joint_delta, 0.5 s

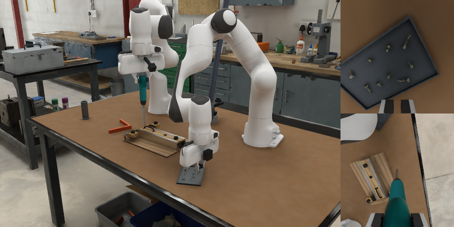R joints 44 20 -4 87 1 73 -35, 561 79 363, 0 0 -100, 97 -26 0, 35. L joints 56 35 -49 138 58 30 50, 523 366 46, 0 0 -100, -100 -1 0, 9. Camera 1456 1134 686, -67 -67 -33, -70 71 -1

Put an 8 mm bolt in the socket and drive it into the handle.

R500500500499500502500466 L489558495444533538659501
